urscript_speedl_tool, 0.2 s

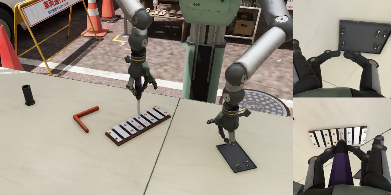R -30 639 1012, 0 100 3, 76 -2 65, 21, tips 0 -22 144, 23 87 142, 0 17 145, -23 78 145. L 322 760 833, 4 100 7, 26 6 -96, 6, tips 0 13 129, 23 -102 129, 0 -11 131, -23 -103 129. Base. Camera 808, 0 56 83, 100 -1 0

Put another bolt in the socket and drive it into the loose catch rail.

speedl(in_tool([0.000, 0.000, 0.000, 0.00, 0.00, 0.00]), a=5) # right
rq_move(241) # right
set_thumb([0.000, 0.000, 0.000]) # right
set_index([0.000, 0.000, 0.000]) # right
set_middle([0.000, 0.000, 0.000]) # right
set_ring([0.000, 0.000, 0.000]) # right
speedl(in_tool([0.000, 0.000, 0.000, 0.00, 0.00, 0.00]), a=5) # left
rq_move(242) # left
set_thumb([0.000, 0.000, 0.000]) # left
set_index([0.000, 0.000, 0.000]) # left
set_middle([0.000, 0.000, 0.000]) # left
set_ring([0.000, 0.000, 0.000]) # left
set_base([0.000, 0.000, 0.00])
